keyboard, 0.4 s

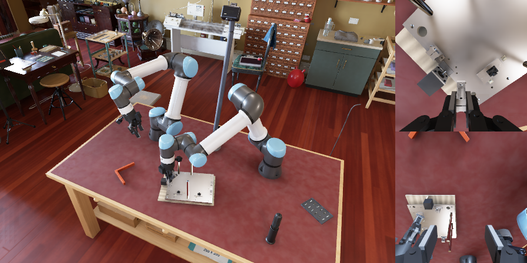R -323 950 1229, 34 94 -3, 9 0 100, 62. L -143 1137 1037, 0 100 1, 71 1 -71, 11. Camera 1252, 1 61 79, 100 -2 0

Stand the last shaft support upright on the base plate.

L> a1 r5 q29 x11
